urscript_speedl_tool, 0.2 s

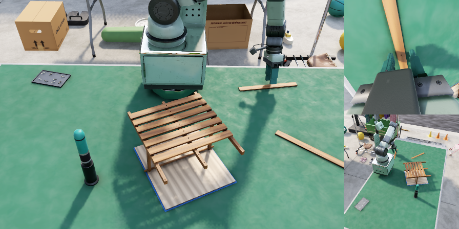R 433 873 1161, 4 96 -29, 13 -29 -95, 38. Camera 910, 0 68 73, 100 0 0

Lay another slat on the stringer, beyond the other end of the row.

speedl(in_tool([0.027, 0.015, -0.001, 0.63, 0.01, 0.00]), a=5)
rq_move(152)
